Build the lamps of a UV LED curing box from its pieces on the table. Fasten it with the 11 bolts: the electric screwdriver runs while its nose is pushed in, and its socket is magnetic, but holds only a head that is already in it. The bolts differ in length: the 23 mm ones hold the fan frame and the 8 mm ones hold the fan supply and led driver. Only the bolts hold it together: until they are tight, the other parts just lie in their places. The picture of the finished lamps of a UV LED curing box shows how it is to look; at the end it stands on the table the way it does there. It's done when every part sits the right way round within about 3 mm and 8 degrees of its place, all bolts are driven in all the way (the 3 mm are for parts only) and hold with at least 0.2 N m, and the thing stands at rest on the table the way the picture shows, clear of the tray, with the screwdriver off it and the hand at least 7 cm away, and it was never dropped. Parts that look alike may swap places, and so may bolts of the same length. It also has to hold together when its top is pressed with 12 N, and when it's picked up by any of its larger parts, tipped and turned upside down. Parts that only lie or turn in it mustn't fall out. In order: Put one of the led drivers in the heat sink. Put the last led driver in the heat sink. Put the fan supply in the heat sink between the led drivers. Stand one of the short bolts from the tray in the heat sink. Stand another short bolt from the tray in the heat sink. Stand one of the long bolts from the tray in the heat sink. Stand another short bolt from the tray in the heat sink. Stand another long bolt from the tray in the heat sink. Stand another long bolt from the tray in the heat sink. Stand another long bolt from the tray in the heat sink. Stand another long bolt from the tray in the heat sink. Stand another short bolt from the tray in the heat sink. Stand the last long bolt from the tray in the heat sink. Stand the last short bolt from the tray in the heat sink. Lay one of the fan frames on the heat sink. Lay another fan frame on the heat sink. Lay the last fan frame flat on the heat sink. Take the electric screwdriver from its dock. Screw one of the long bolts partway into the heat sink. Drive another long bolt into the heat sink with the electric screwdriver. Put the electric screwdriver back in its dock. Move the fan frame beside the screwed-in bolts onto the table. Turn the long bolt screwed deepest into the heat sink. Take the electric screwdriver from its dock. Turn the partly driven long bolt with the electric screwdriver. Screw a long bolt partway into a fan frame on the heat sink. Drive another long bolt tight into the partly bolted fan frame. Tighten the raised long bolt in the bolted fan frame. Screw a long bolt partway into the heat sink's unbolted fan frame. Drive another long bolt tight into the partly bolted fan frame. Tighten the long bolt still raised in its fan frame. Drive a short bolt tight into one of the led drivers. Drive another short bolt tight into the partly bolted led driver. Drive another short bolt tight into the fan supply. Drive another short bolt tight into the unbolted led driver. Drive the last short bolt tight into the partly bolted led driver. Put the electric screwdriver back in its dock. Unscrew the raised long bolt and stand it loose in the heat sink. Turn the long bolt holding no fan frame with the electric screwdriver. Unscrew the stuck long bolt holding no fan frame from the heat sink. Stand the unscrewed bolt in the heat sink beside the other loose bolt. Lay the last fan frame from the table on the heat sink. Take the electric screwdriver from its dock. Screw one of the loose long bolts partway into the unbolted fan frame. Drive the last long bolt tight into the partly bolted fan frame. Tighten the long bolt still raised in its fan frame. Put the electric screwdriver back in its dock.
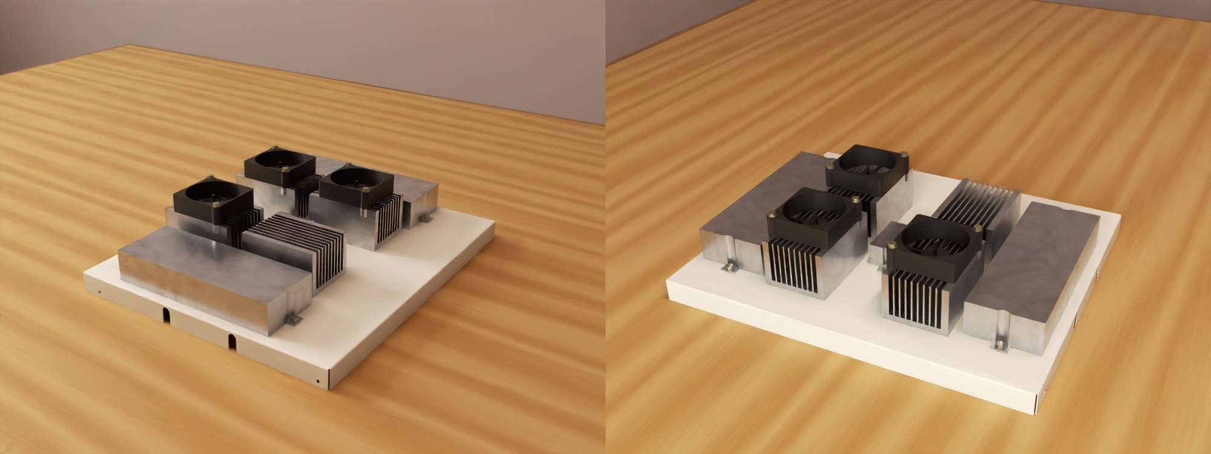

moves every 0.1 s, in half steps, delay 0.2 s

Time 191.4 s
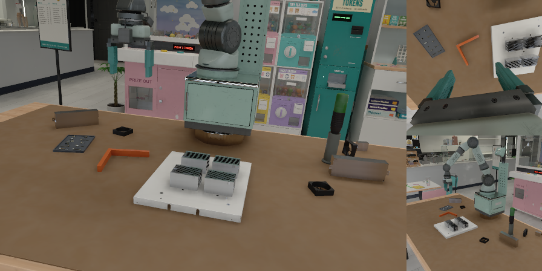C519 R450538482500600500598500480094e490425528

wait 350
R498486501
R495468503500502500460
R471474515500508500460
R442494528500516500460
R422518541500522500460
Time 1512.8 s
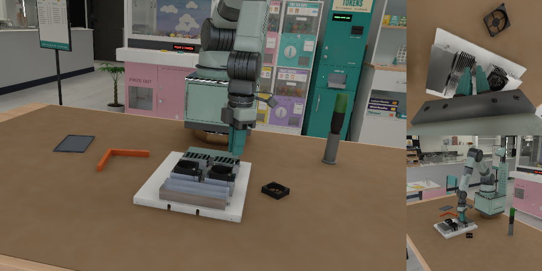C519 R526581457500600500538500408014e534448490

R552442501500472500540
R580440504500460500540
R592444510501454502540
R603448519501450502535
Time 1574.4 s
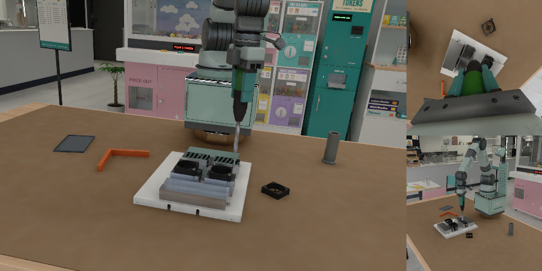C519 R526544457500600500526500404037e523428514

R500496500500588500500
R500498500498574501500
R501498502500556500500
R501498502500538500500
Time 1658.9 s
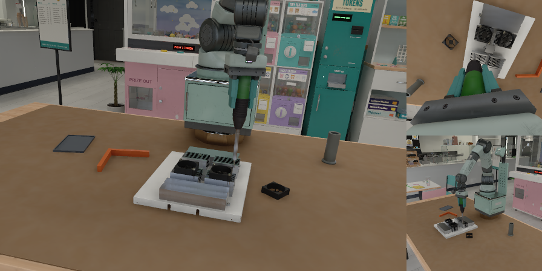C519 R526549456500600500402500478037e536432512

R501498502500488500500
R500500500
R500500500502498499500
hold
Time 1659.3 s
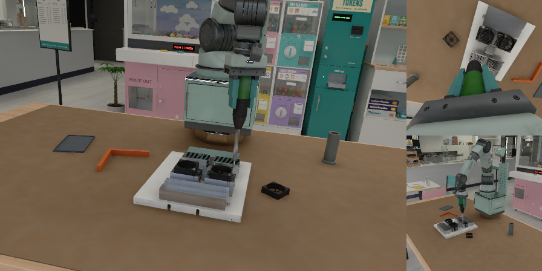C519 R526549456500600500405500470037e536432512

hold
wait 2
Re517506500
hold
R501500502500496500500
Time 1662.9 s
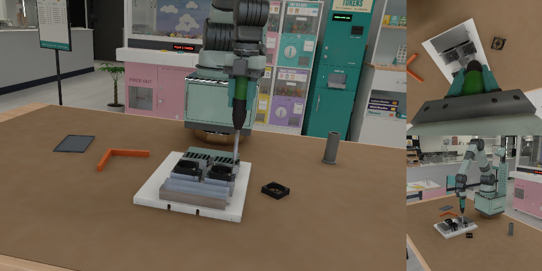C519 R526550457500600500598500480037e517430510

R498496501500384500500
R499496498500384500500
R499494498500384500500
R500496500500384500500
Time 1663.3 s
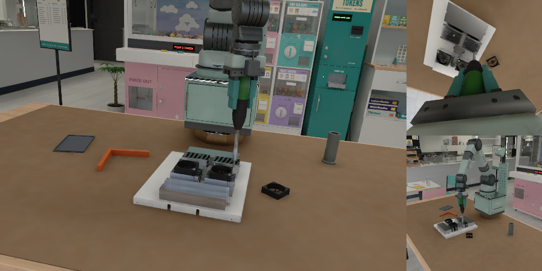C519 R526550457500600500580500559037e511430509

R500496500500384500500
R500496500500382500500
R501496502500382500500
R501496502500382500500
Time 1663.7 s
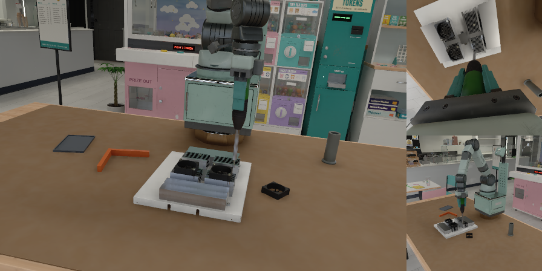C519 R526550456500600500510500599037e505431508

R501496502500384500500
R500496500502386499500
R500496500502382499500
R500496500502382499500
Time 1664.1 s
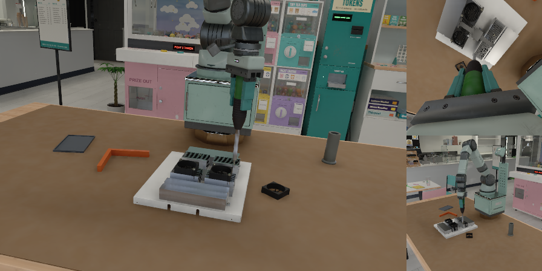C519 R526550457500600500433500574037e498433507

R501496502503386501500
R500496500503398501500
R500496500502412499500
R498496501502426499500
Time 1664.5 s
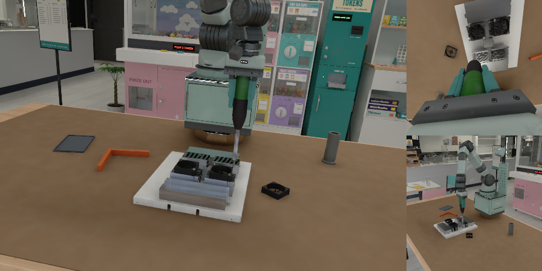C519 R526550456500600500400500501037e489437505

R501496502501436502500
R501496502501460502500
hold
R498496501
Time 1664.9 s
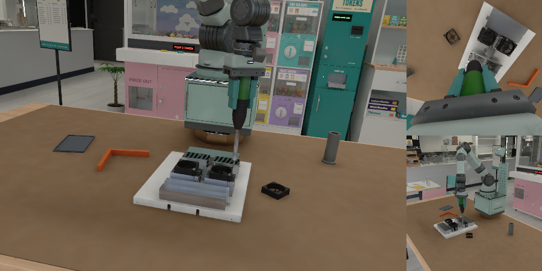C519 R526550456500600500412500452037e484439504

hold
hold
hold
R499490503
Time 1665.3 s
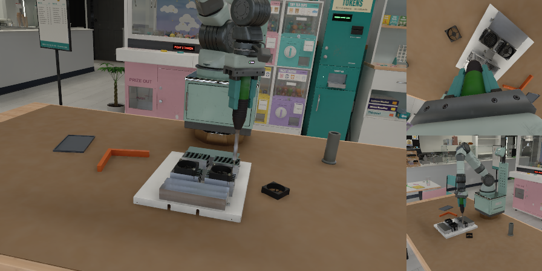C519 R526550456500600500414500450037e484439504

R499486503501504502500e488504503
R500488500501516502500
R501496497500534500500
R500498500500554500500
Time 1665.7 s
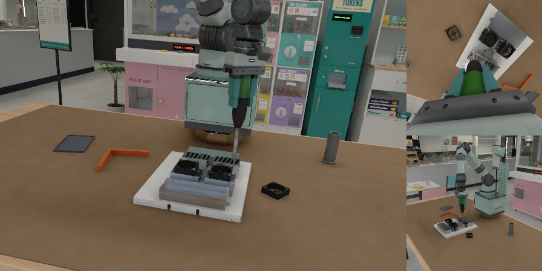C519 R526548457499600500413500451037e483440504

R500498500500574500500
R500498500500594500500
R499498498500608500500
R499496498500618500500
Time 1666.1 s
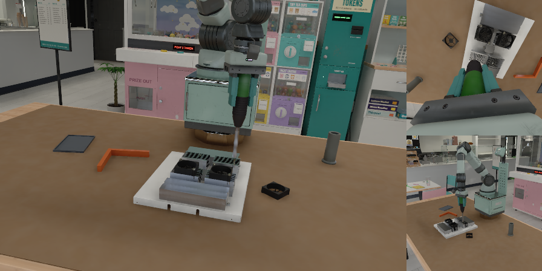C519 R526548457500600501400500492037e488437505

R500496500498616501500
R500498500498618501500
R500498500500618500500
R498498501500618500500
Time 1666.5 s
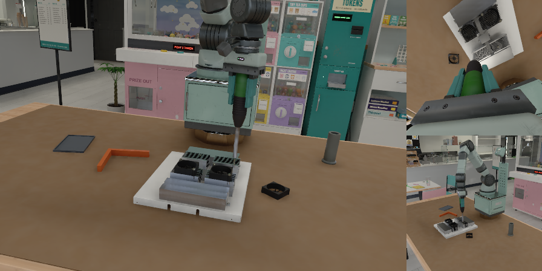C519 R526548456500600500427500568037e497433508

R500498500500618500500
R501496502500618500500
R500496500500616500500
R498496501500618500500
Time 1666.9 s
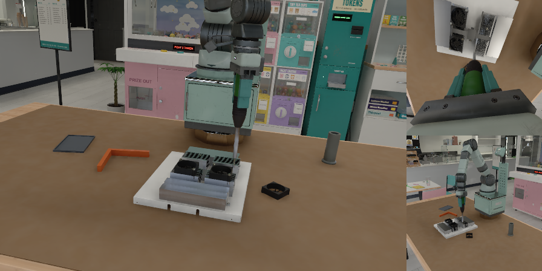C519 R526548456500600500502500600037e504431509

R500498500500618500500
R501498502500618500500
R500498500500618500500
R500496500500618500500
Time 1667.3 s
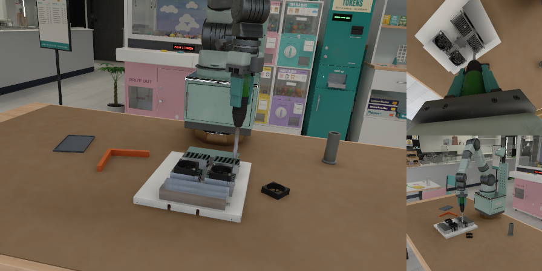C519 R526548457500600500576500565037e511429510

R502496499500618500500
R502498499500620500500
R500498500500616500500
R500498500500618500500
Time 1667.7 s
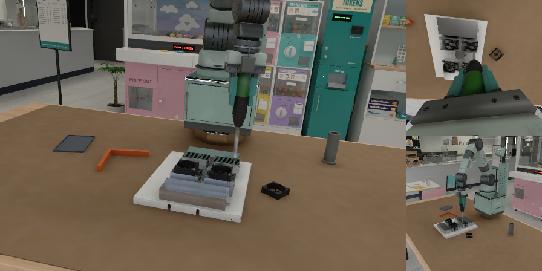C519 R526548457500600500599500487037e517429511

R500498500500620500500
R502498499500618500500
R500498500500618500500
R500498500500618500500
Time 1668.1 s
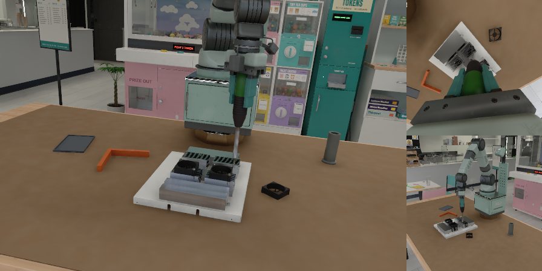C519 R526548456500600500555500417037e523429512

R500498500500616500500
R500496500498616501500
R500496500498612501500
R500498500500600500500
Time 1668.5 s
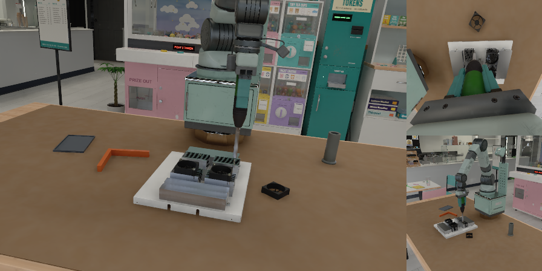C519 R526548456500600500475500403037e529430512

R500500500500582500500
R499498498500562500500
R499498498500544500500
R499498498500524500500
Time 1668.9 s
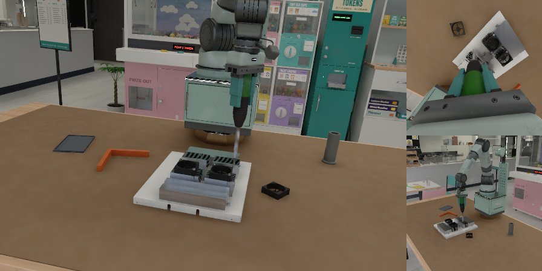C519 R526548456500600500420500440037e533431513

R500498500
hold
hold
hold
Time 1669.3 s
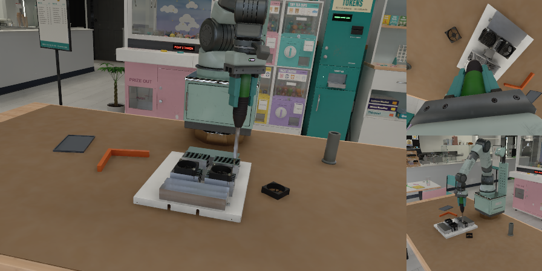C519 R526548456500600500412500453037e534431512

R500500500
R500502500500504500500
R498506501500506500500
R499508503
R499506503
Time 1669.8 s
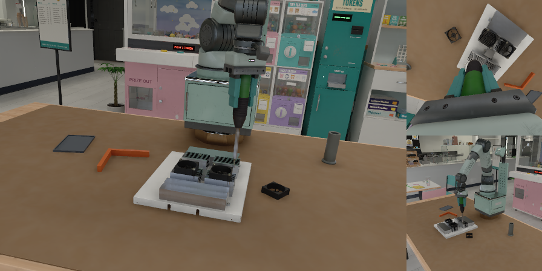C519 R526549456500600500411500455037e534431512

R500496500
hold
hold
hold
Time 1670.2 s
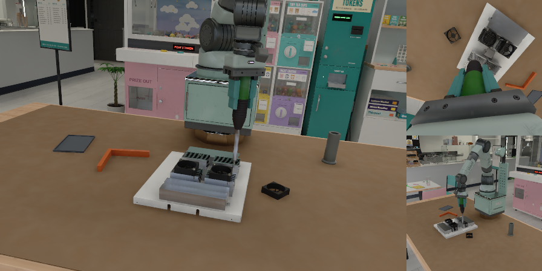C519 R526549456500600500411500455037e534431512

R500498500
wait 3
R500500500500496500500
R500500500500490500500
R500500500500486500500
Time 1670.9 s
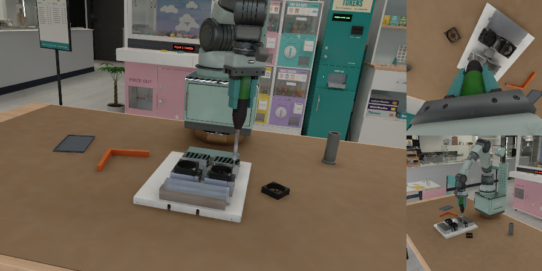C519 R526549456500600500411500454037e534431512

R500500500500484500500
R500500500500484500500
R500502500500488500500
hold
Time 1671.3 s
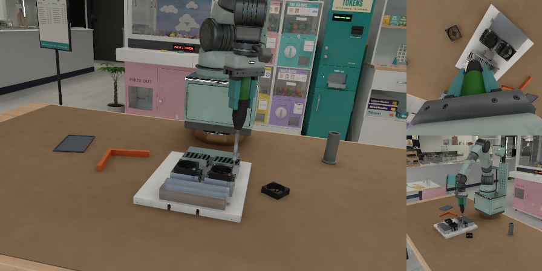C519 R526550456500600500417500445037e534431511

R500500500
hold
hold
hold
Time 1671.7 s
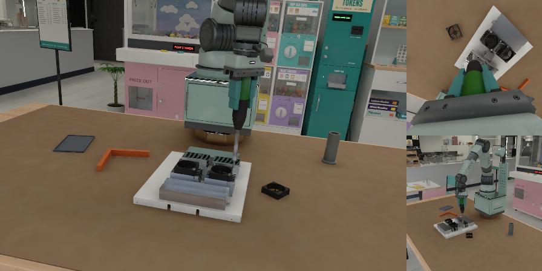C519 R526550456500600500418500443037e533431511

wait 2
R500500500500494500500
R500500500500480500500
R500500500500462500500
R500500500500442500500
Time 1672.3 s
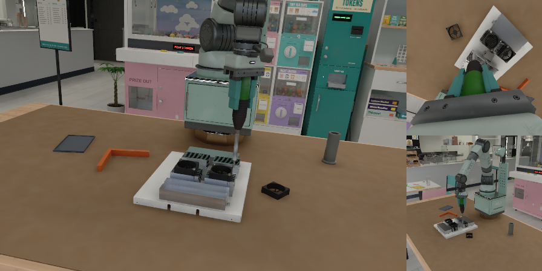C519 R526550456500600500420500440037e533431511

R500500500500422500500
R501500502500402500500
R501498502500392500500
R500498500500384500500
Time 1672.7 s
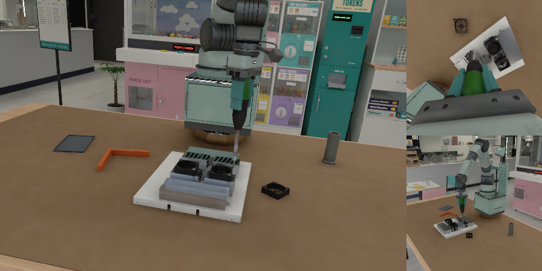C519 R526550456500600500455500411037e529430511

R500498500502384499500
R500498500500382500500
R498498501500384500500
R497498499500384500500
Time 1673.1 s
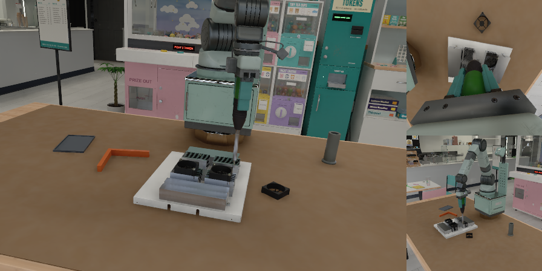C519 R526550457500600500535500406037e523430511

R497498499500382500500
R499498498500382500500
R500498500500384500500
R500498500500384500500
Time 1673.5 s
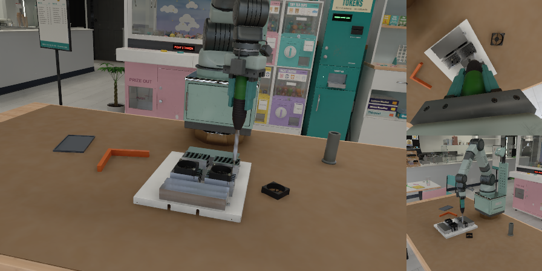C519 R526550457500600500593500463037e517430510

R500498500498382501500
R499498498500382500500
R499498498500384500500
R499498498500384500500
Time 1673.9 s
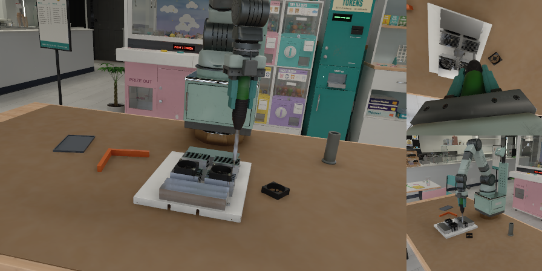C519 R526550457500600500590500545037e511430509

R500498500498384501500
R500498500498384501500
R500498500500382500500
R499498498500384500500
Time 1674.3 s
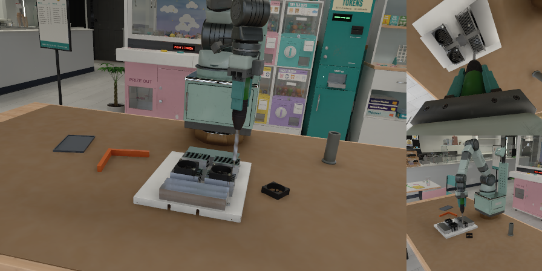C519 R526550457500600500527500596037e504431508

R500496500500384500500
R500496500500382500500
R500496500500384500500
R500498500500384500500
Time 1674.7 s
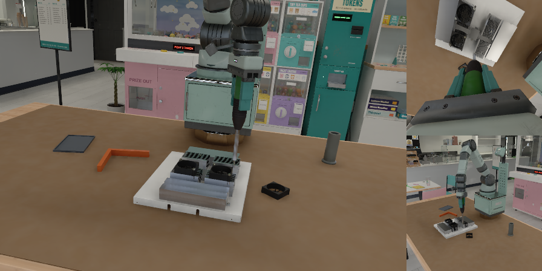C519 R526550456500600500446500584037e497434507

R500498500500384500500
R500498500500382500500
R500498500500388500500
R500498500500402500500
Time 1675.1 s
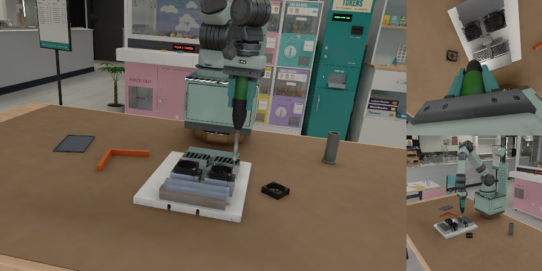C519 R526550456500600500401500517037e488437505

R498496501500418500500
R498498501500430500500e463524492
R500496500501446502500e458530488
R500496500501472502500
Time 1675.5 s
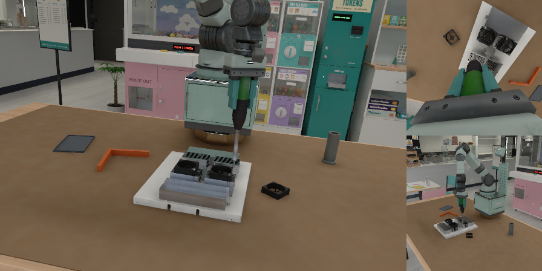C519 R526550456500600500412500452037e480442503

hold
hold
hold
hold
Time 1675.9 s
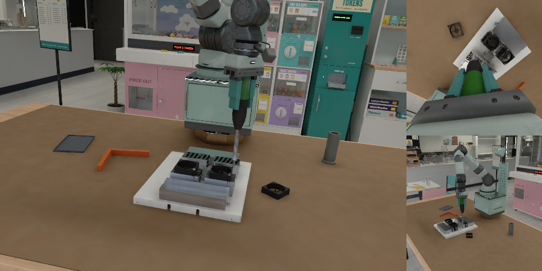C519 R526550456500600500423500436037e477444502

hold
R498490501e493504500
R498486501501506502500e484508501
R498488501501520502500
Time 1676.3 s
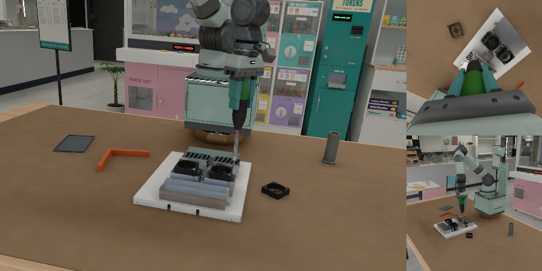C519 R526550456500600500423500437037e476445502

R502496499500538500500
R502498499500558500500
R502498499500578500500
R500498500500596500500
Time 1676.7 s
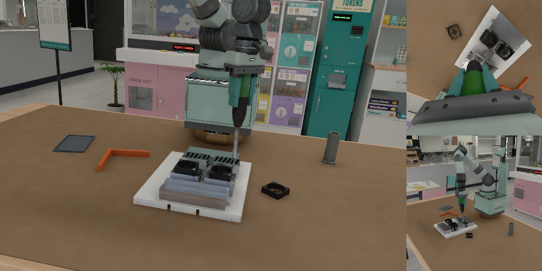C519 R526548456499600501412500453037e478444503

R500498500500612500500
R498496501500616500500
R497496499498618501500
R497498499498616501500
